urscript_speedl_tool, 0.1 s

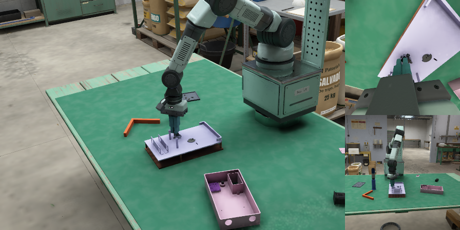R -51 780 1368, -3 100 -3, 92 2 -39, 5. Camera 854, -4 46 89, 100 8 0

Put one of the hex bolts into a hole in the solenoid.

speedl(in_tool([-0.005, 0.002, 0.010, 0.02, 0.05, 0.06]), a=5)
rq_move(255)
